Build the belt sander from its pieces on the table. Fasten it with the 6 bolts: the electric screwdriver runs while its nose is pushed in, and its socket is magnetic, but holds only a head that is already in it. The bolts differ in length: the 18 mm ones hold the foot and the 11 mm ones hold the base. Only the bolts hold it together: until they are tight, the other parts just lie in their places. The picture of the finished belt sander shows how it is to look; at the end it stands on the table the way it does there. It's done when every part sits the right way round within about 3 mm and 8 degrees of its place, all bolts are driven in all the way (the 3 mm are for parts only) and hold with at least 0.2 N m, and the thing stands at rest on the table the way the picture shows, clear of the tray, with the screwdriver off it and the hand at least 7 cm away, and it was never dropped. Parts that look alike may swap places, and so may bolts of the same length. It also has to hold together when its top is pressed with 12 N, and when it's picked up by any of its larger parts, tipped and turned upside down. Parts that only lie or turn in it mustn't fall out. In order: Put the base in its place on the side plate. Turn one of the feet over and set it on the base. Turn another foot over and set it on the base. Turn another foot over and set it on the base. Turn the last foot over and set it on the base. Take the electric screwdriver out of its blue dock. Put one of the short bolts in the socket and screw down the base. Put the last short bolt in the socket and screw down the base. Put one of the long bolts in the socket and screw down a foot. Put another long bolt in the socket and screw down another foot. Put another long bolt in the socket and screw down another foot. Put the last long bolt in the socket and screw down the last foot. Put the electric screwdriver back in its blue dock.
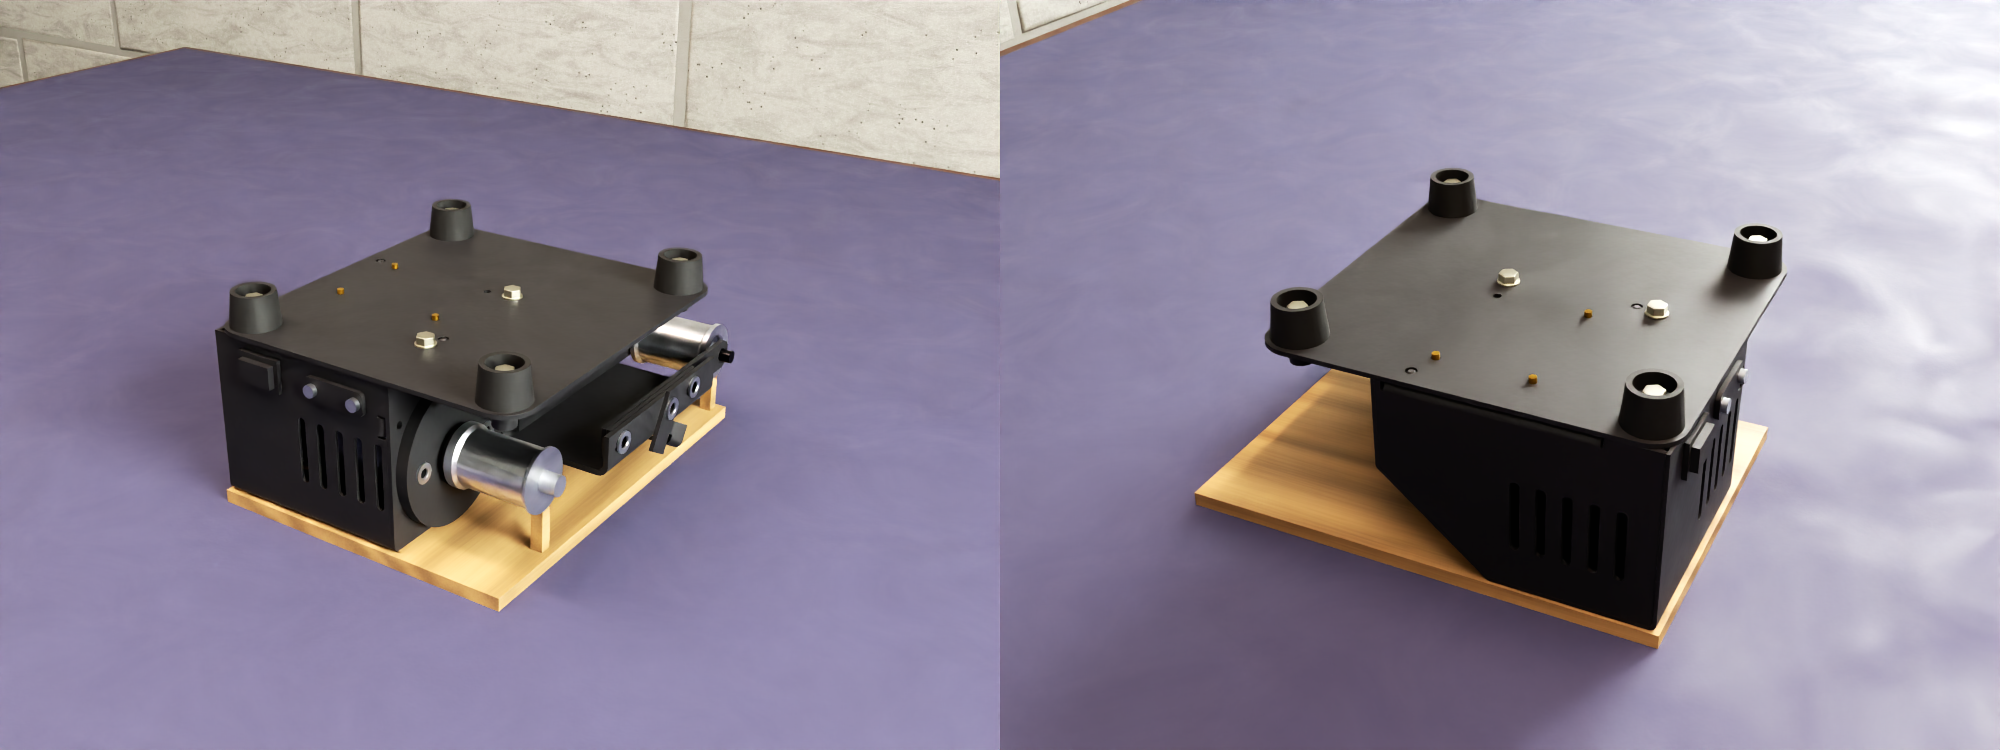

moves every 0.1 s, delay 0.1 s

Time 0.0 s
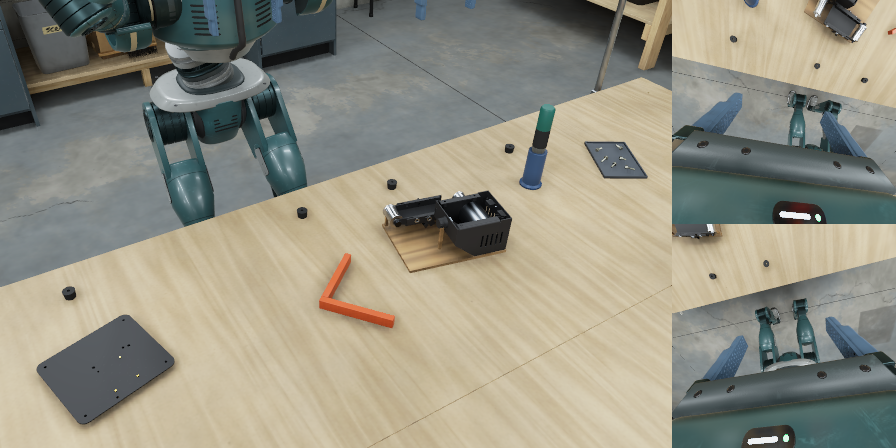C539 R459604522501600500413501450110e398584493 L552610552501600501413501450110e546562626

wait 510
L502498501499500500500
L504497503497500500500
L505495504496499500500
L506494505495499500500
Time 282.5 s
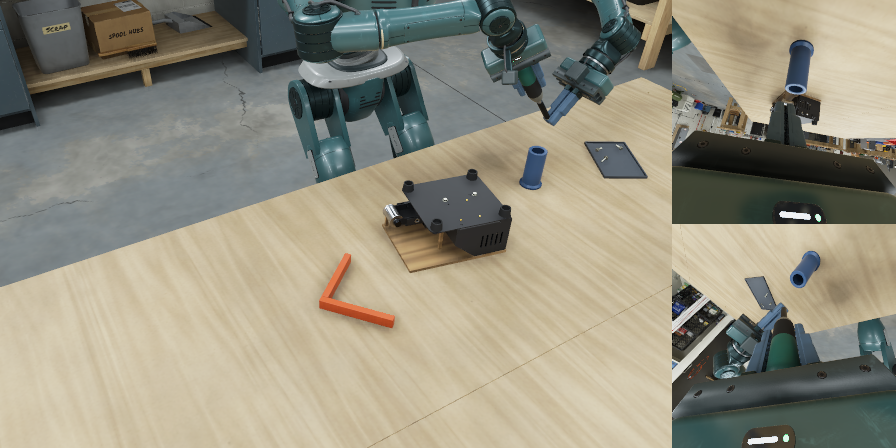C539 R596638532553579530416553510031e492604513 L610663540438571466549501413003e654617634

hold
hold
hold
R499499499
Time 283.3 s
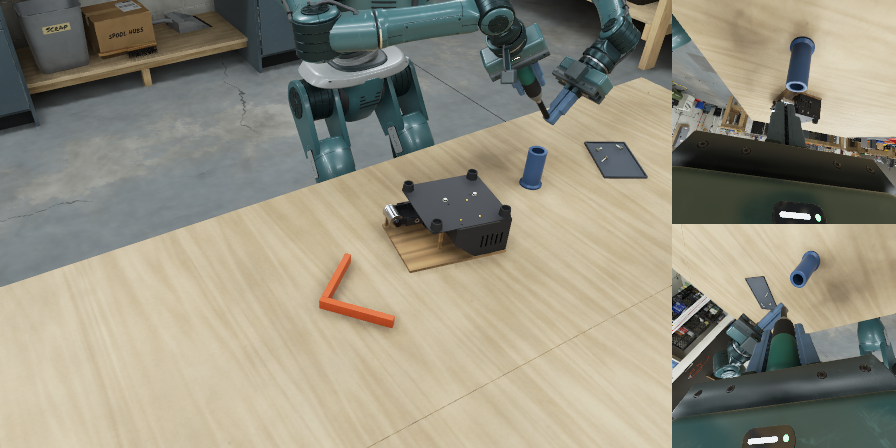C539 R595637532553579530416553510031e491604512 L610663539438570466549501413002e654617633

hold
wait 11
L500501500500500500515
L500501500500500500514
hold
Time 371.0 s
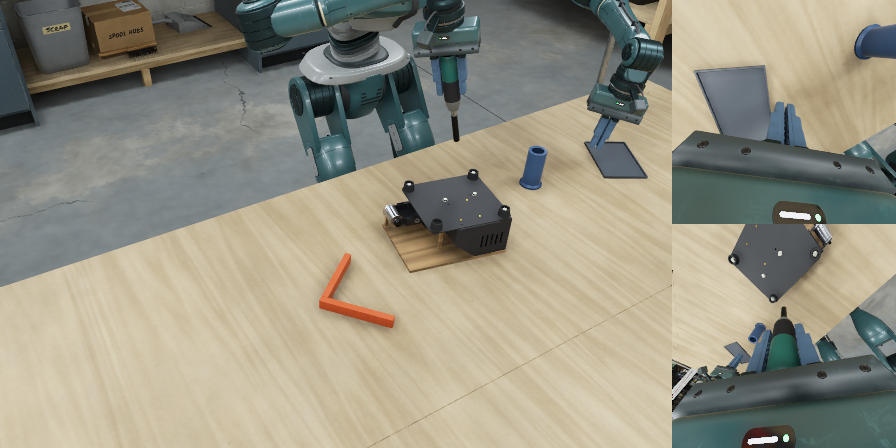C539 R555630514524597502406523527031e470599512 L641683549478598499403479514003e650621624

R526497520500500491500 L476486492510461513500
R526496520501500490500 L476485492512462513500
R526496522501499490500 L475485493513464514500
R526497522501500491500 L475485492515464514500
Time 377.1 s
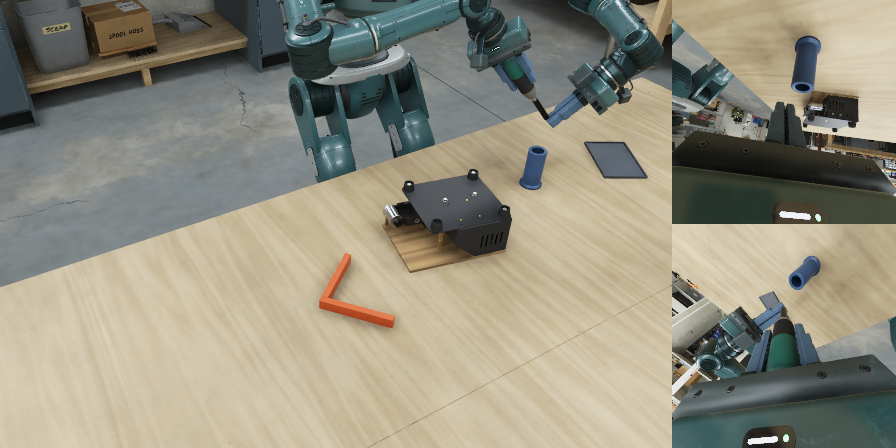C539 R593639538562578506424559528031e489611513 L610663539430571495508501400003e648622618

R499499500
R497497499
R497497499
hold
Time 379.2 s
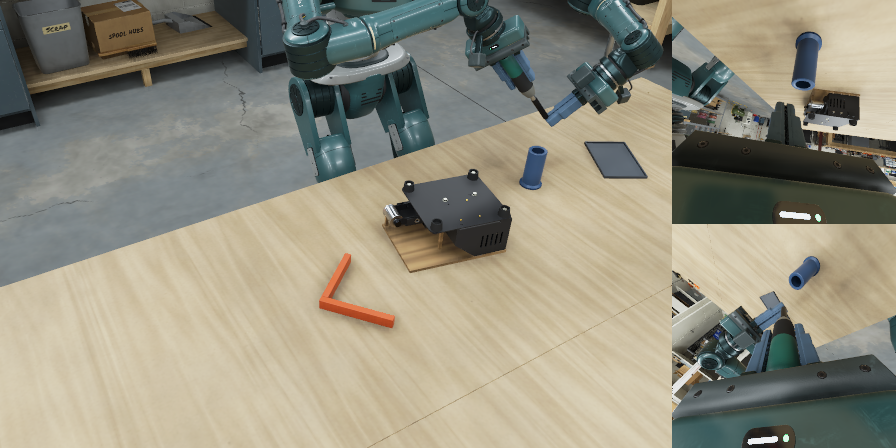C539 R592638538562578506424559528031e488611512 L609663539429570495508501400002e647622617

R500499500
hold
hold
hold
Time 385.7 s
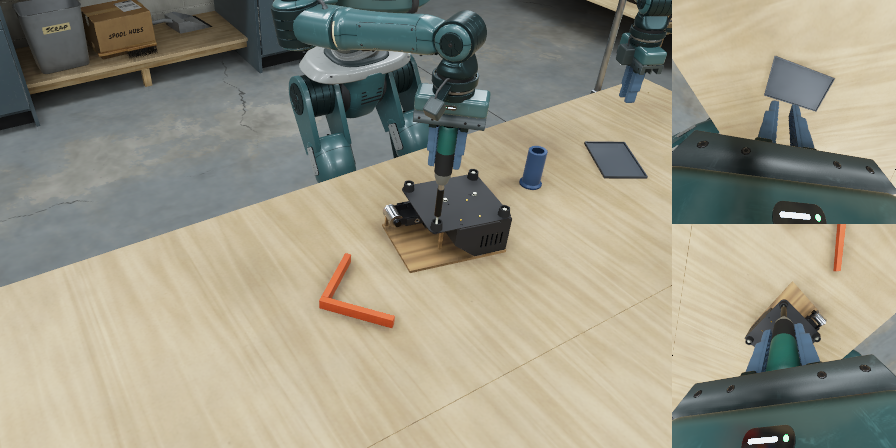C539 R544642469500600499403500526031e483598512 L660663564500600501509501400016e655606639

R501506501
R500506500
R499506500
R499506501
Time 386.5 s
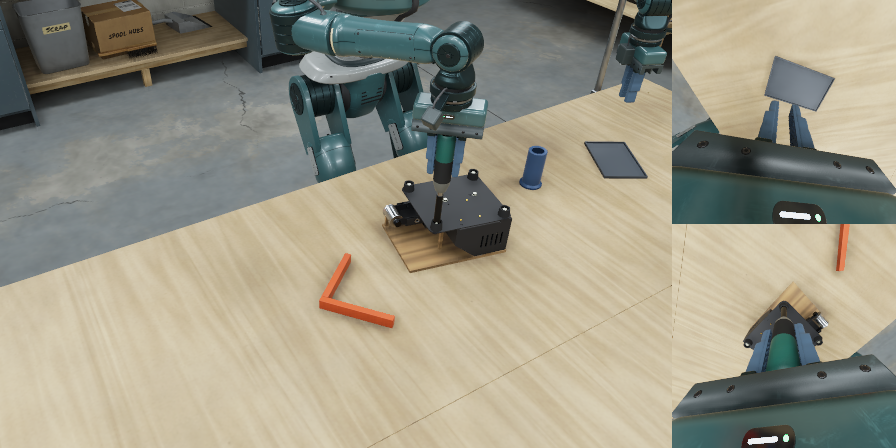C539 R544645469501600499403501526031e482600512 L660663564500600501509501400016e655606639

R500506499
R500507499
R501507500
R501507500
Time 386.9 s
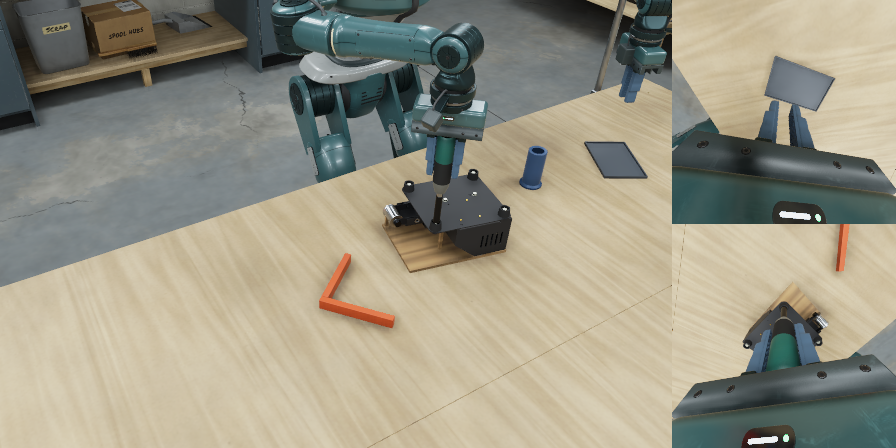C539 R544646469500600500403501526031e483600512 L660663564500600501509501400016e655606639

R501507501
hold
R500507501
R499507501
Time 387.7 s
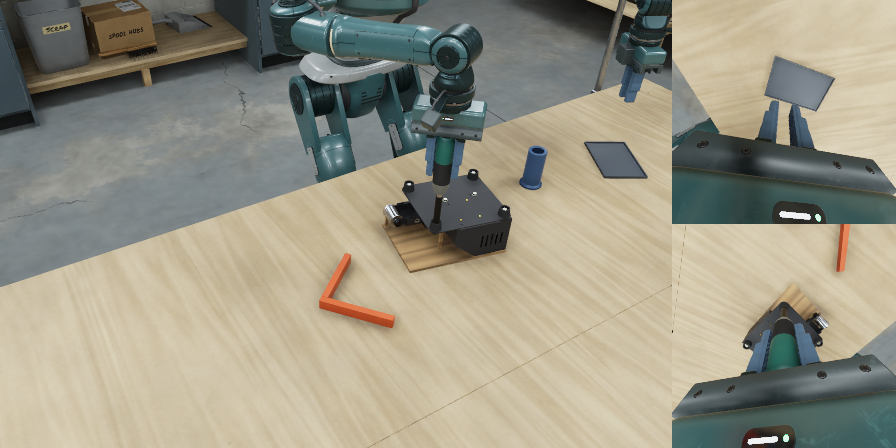C539 R544646469501600499403501526031e482600512 L660663564500600501509501400016e655606639

hold
hold
R500508500
hold
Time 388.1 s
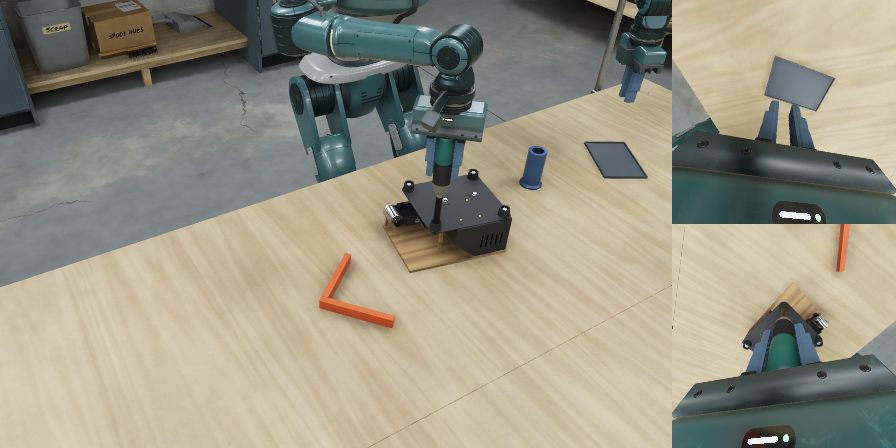C539 R544646469501600499403501526031e483600512 L660663564500600501509501400016e655606639

hold
hold
R500508500
hold
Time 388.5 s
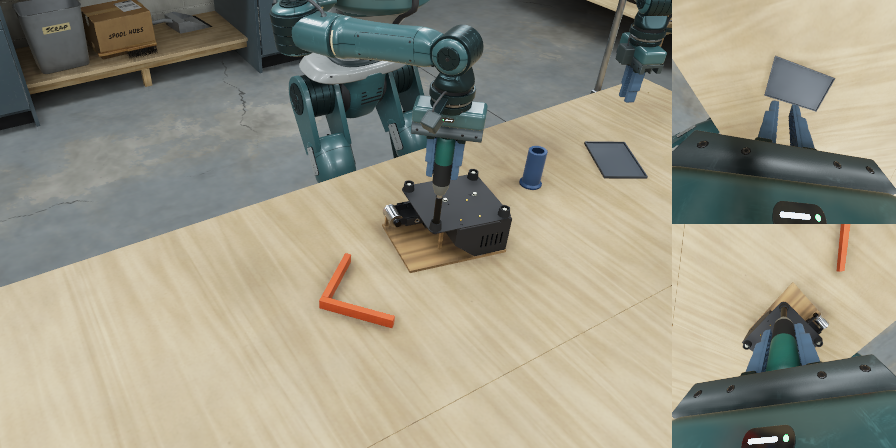C539 R544647469501600499403501526031e483601512 L660663564500600501509501400016e655606639

hold
R500508500
hold
R500508500
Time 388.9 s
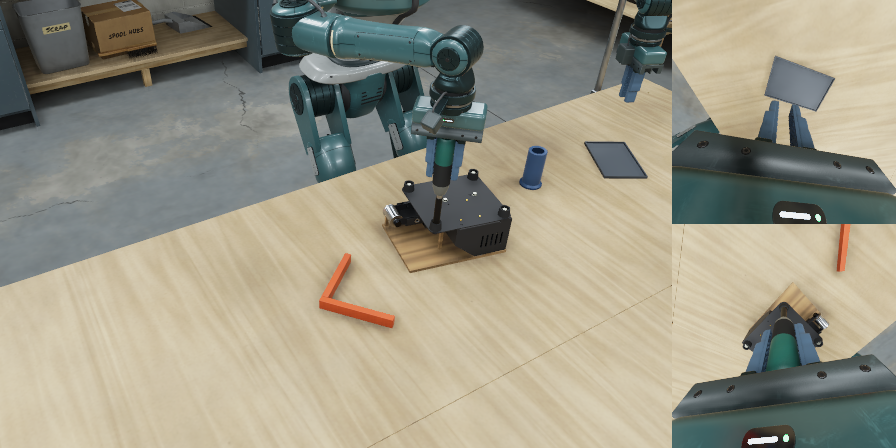C539 R544647469501600499403501526031e483601512 L660663564500600501509501400016e655606639

hold
R500508500
hold
R500508500
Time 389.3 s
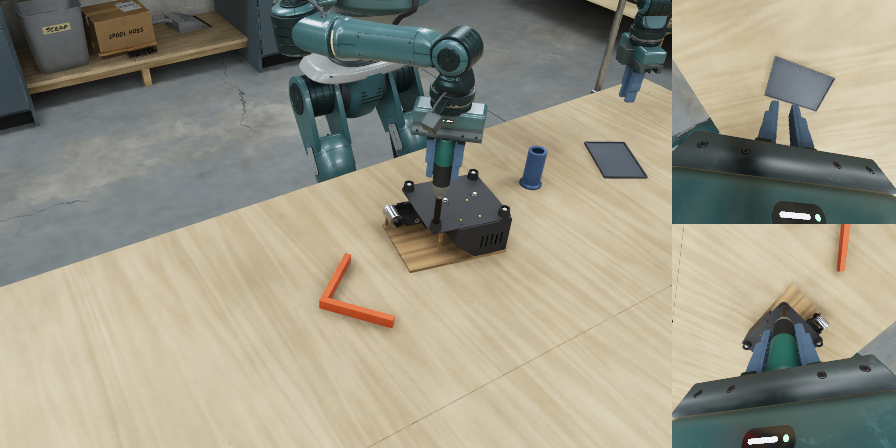C539 R544647469501600499403501526031e483601512 L660663564500600501509501400016e655606639

hold
R500508500
hold
R500508500
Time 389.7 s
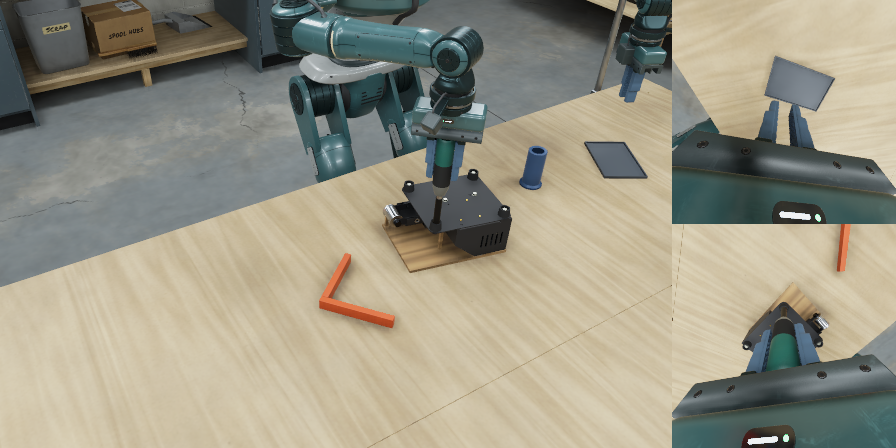C539 R544647469501600499403501526031e483601512 L660663564500600501509501400016e655606639

hold
R500508500
hold
R500508500
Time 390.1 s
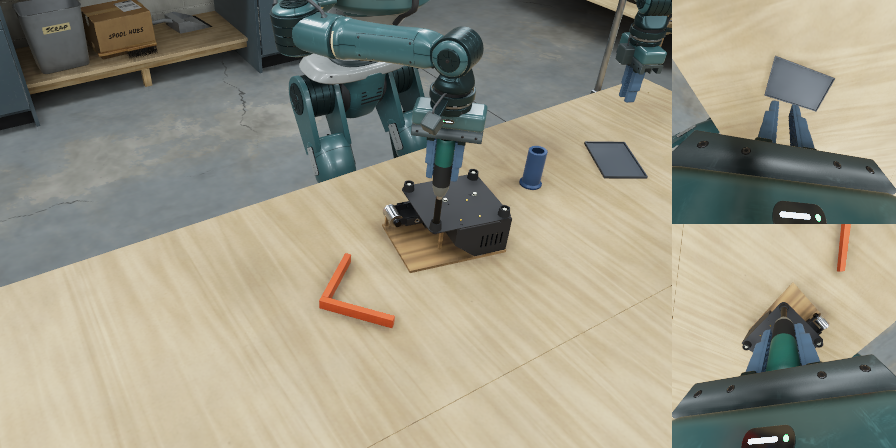C539 R544647469501600499403501526031e483601512 L660663564500600501509501400016e655606639

hold
hold
R500508500
hold
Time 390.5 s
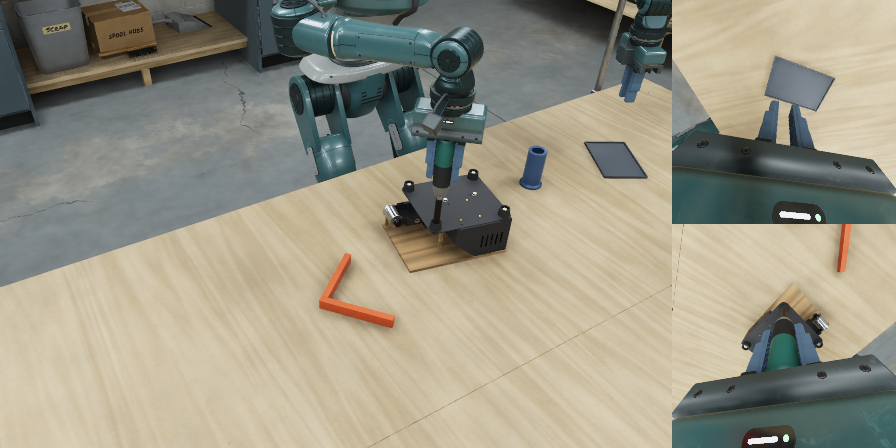C539 R544647469500600499403501526031e483601512 L660663564500600501509501400016e655606639

hold
hold
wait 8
Re499509500
hold
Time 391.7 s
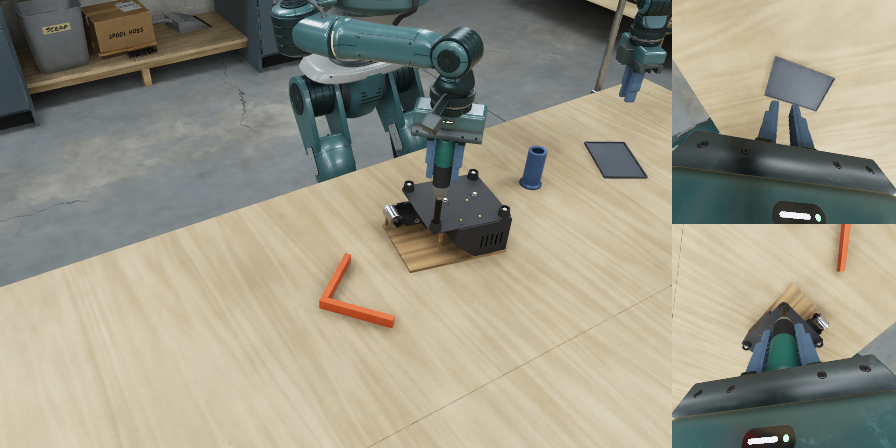C539 R544647469501600499403501526031e483602512 L660663564500600501509501400016e655607639

hold
hold
hold
hold
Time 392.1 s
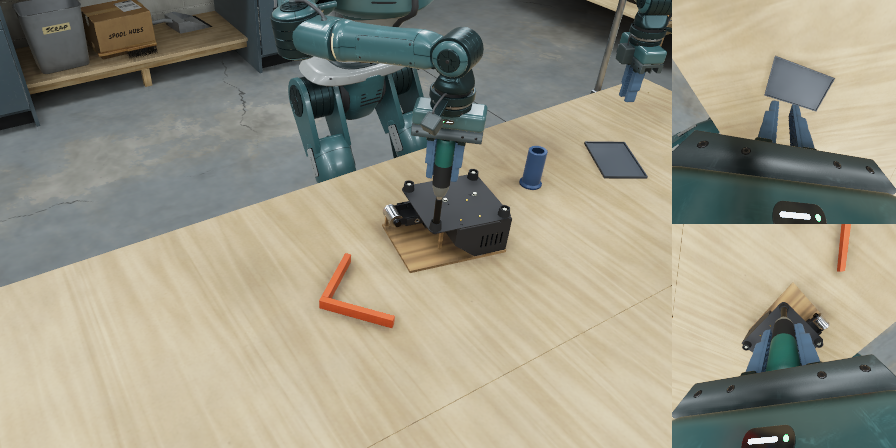C539 R544647469500600499403501526031e483602512 L660663564500600501509501400016e655608639

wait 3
R500507500
R500504500
R500499501
R500494501
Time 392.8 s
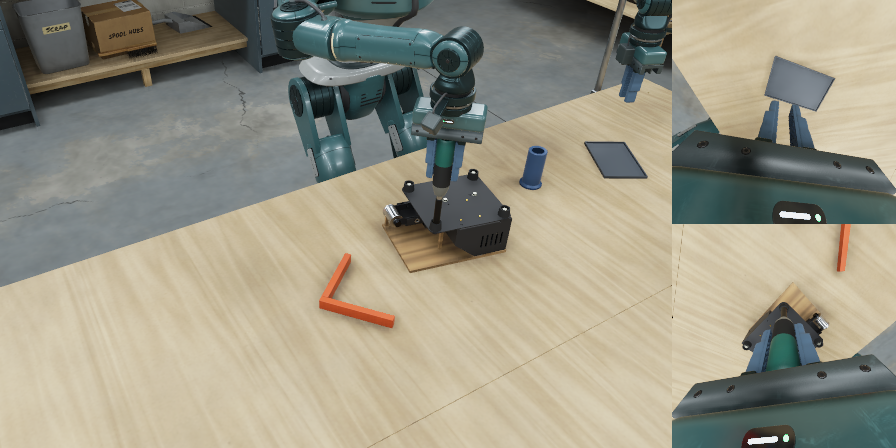C539 R544647469500600499403501526031e483602512 L660663564500600501509501400016e655608639

R503489503
R507483506
R514482513
R518487519
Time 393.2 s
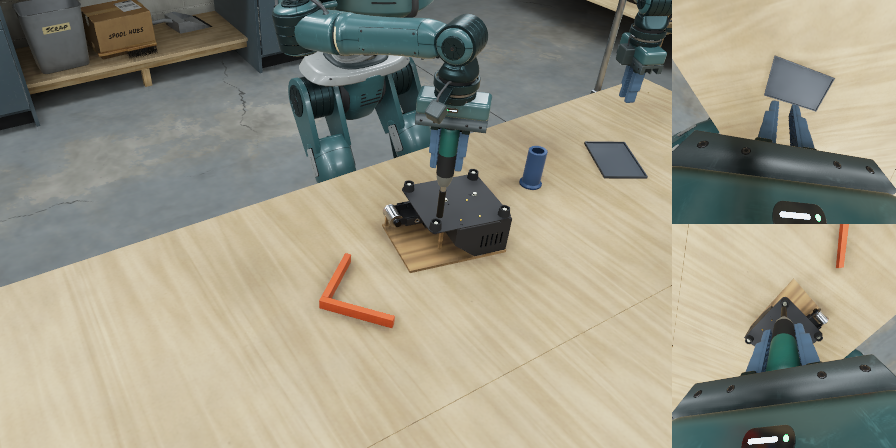C539 R547641471501600500403501526031e485599512 L660663564500600501509501400016e655608639

R524492526
R529495531
R533498535
R534500537
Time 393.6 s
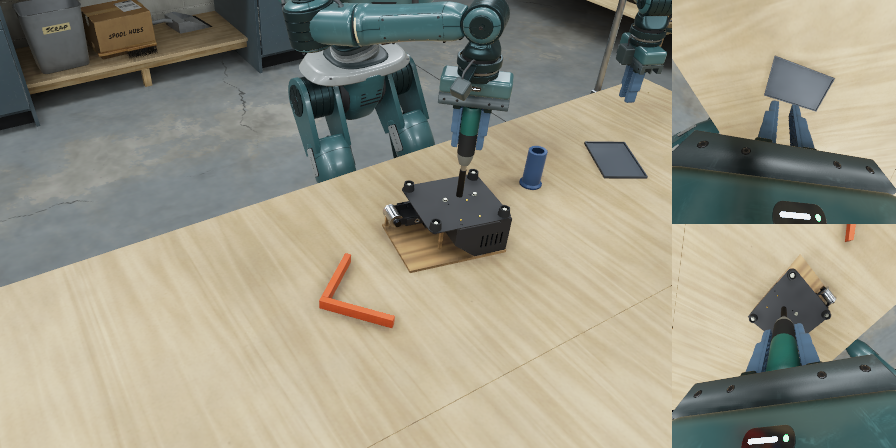C539 R559639484500600500403500526031e491599512 L660663564500600501509501400016e655608639

R533502538
R534502537
R535502536
R535501536
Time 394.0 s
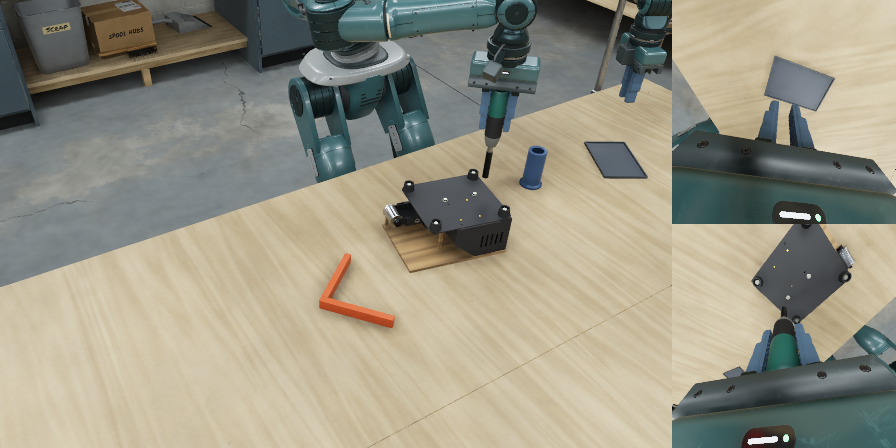C539 R574640500500600500403500526031e501599515 L660663564500600501509501400016e655608639

R535499537
R535497538
R535498538
R535499536
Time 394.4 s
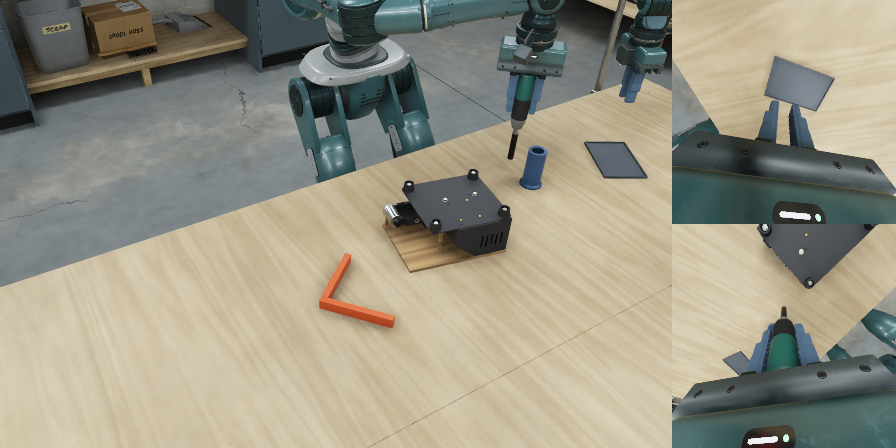C539 R589640516500600500403500526031e515598520 L660663564500600501509501400016e655608639

R535501534
R533503532
R526505527
R519505520
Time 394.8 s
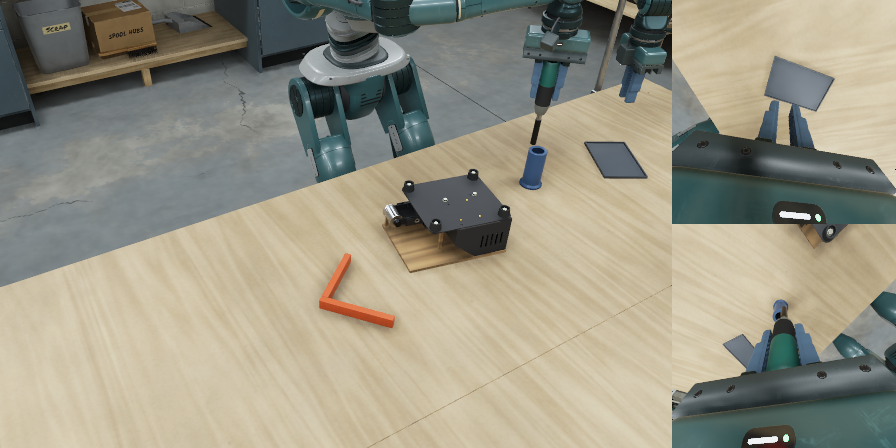C539 R603641530500600500403500526031e528598529 L660663564500600501509501400016e655608639

R512505512
R506505507
R502503503
hold
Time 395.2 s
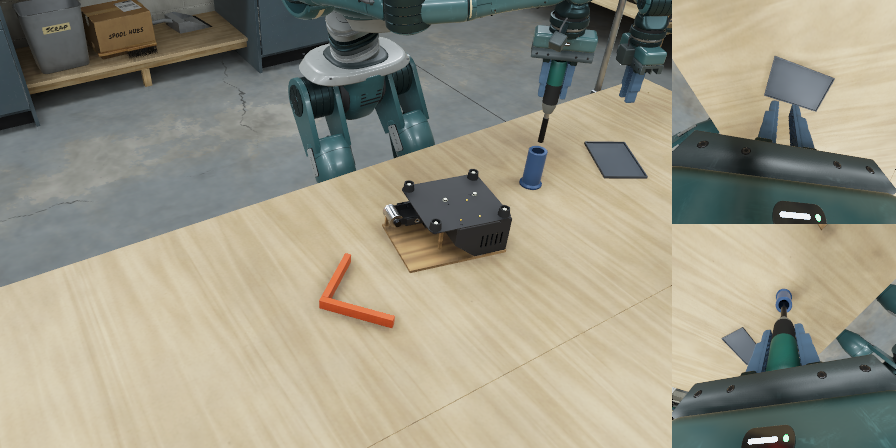C539 R607643534500600500403500526031e532599532 L660663564500600501509501400016e655608639

hold
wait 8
R500502500
R500505499
R499511498
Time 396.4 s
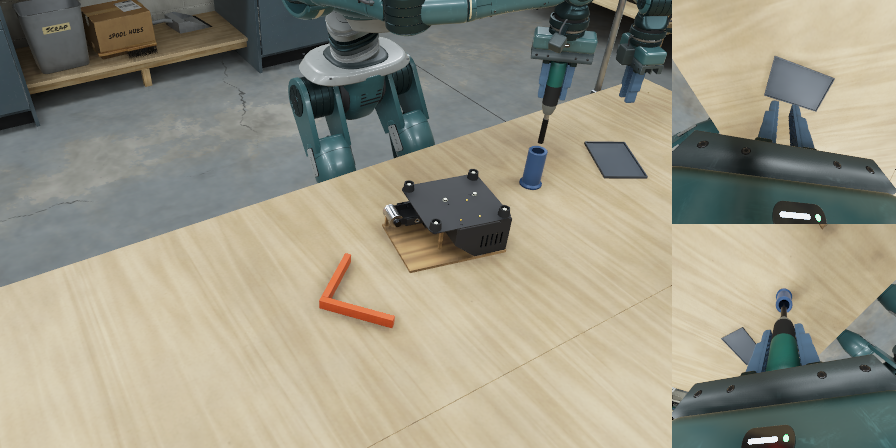C539 R607645533501600500403501526031e532600532 L660663564500600501509501400016e655608639

R498517498
R499523499
R500527500
R500527501
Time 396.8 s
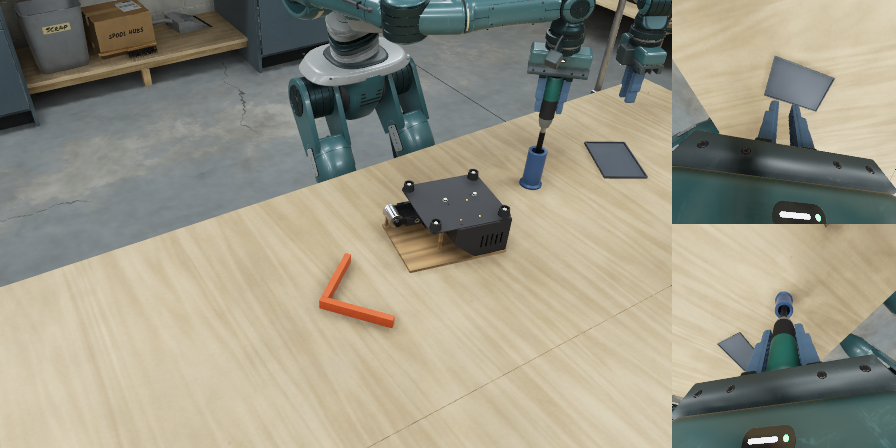C539 R606654533500600500403500526031e531605531 L660663564500600501509501400016e655608639

R500525501
R500521500
R499518500
R499514500
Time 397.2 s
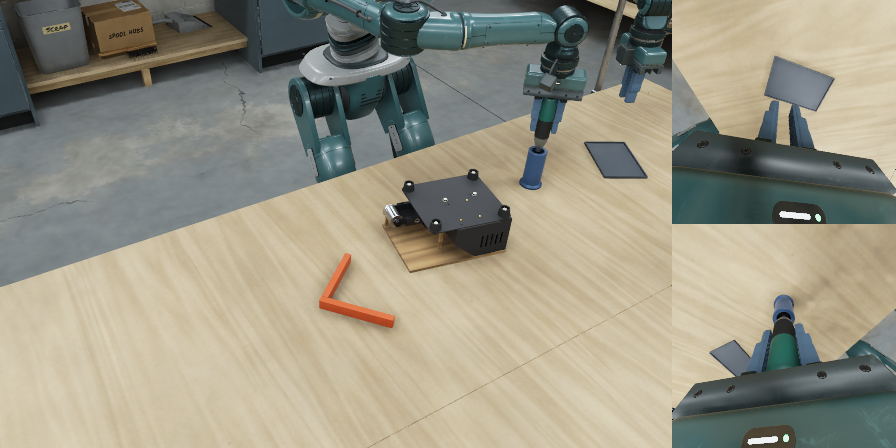C539 R606664533501600500403500526031e530610531 L660663564500600501509501400016e655608639

R499511500
R500507500
R501503499
R500501499500500501500
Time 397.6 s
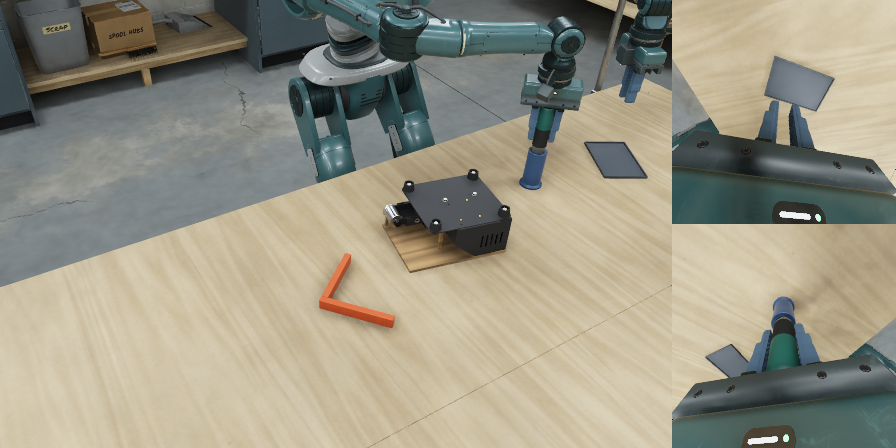C539 R606668533501600500403501526031e530612531 L660663564500600501509501400016e655608639

hold
hold
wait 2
R500501500500500500526
hold
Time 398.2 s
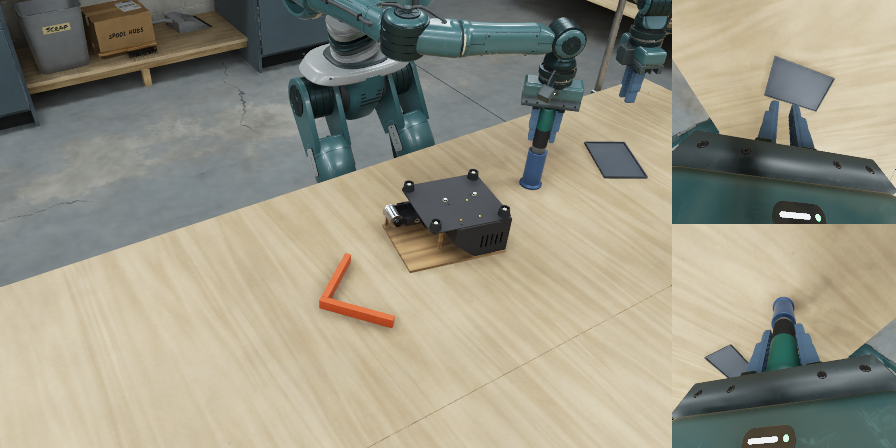C539 R606668533500600501403500526033e531612531 L660663564500600501509501400016e655608639

hold
R500500500
hold
hold
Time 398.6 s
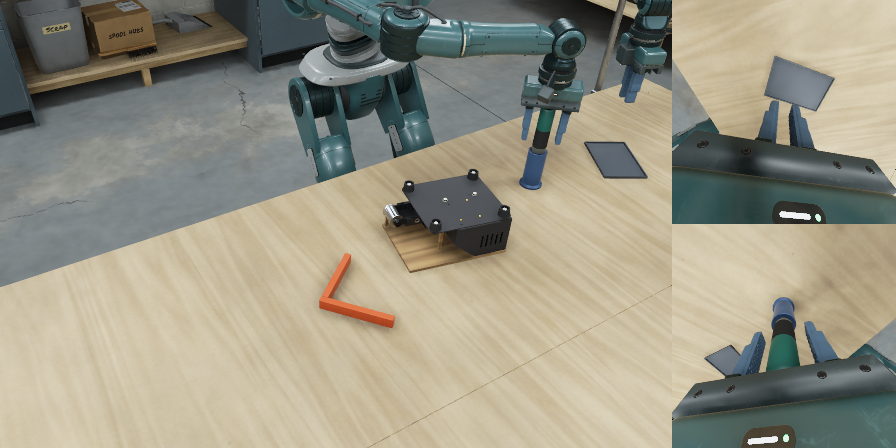C539 R606668533500600501403500526057e531612531 L660663564500600501509501400016e655608639

hold
R500497500
R500493500
R500487500
R500482500
R500477500
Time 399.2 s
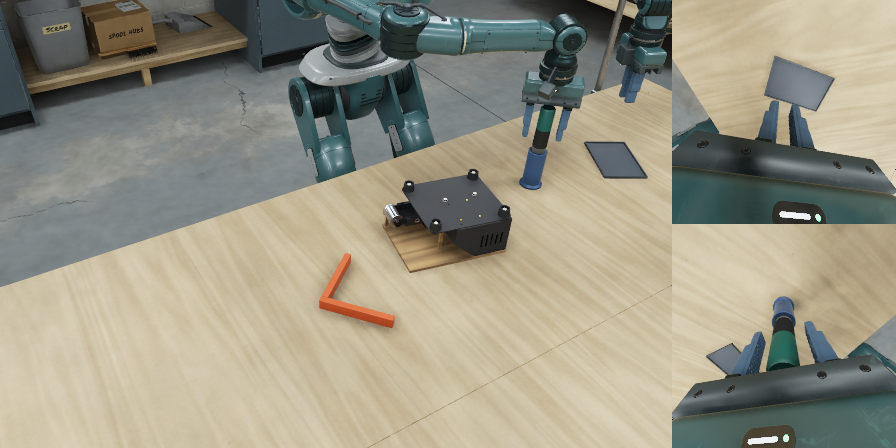C539 R606664533500600500403500526057e531609531 L660663564500600501509501400016e655608639

R500473500
R500470499
R500469500
R499473500
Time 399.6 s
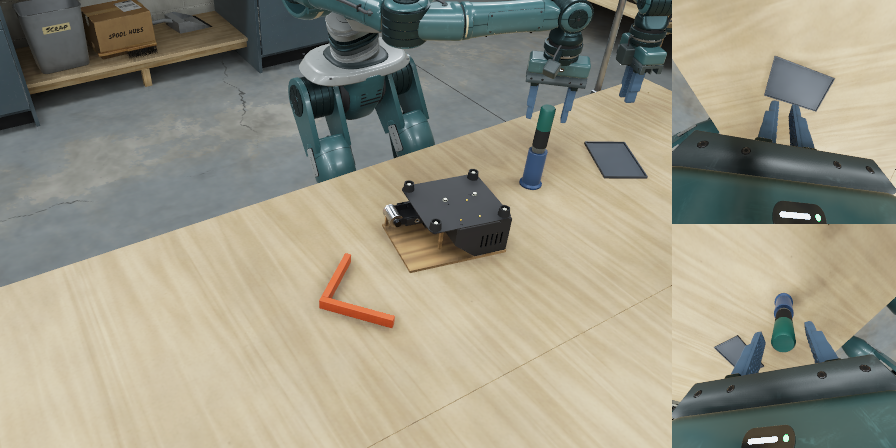C539 R606652533500600501403500526057e531602531 L660663564500600501509501400016e655608639

R499479500
R500485500
R501491500
R500495500
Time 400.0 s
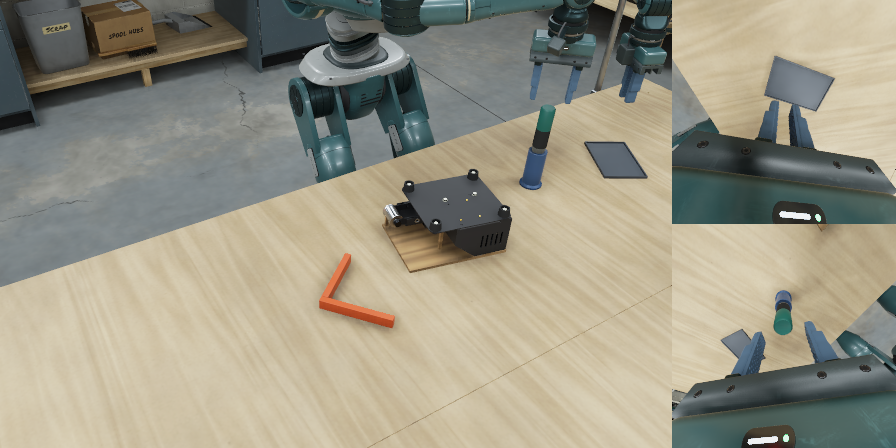C539 R606644533500600501403500526057e531599531 L660663564500600501509501400016e655608639

R500498500
R500500500
hold
hold
